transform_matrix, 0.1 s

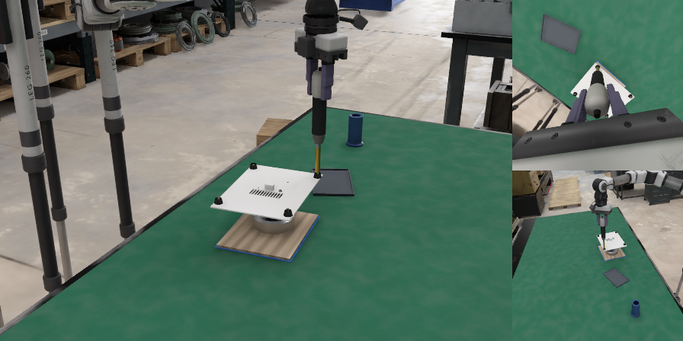R 849 -63 287, 1 0 -100, 87 -50 1, 34. Base. Camera 1332 -1239 670, -43 81 -40, 88 47 -1
matrix: 0.495 0.869 0.007 0.849 0.869 -0.495 -0.003 -0.063 0.001 0.007 -1.000 0.287; gripper: 0.034
base: 0.000 0.000 0.000

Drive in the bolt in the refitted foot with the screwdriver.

matrix: 0.497 0.868 -0.002 0.849 0.868 -0.497 -0.003 -0.063 -0.004 0.000 -1.000 0.281; gripper: 0.025
